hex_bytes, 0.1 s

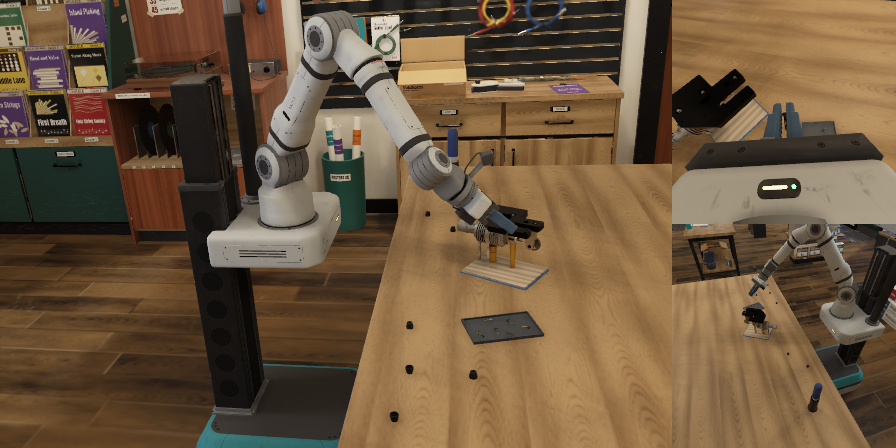R 328 565 1317, 75 66 9, 13 -1 -99, 6. Base. Camera 758, -3 38 93, 100 7 0

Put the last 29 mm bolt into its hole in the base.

89E73A8668BA91C78DFFF800800800
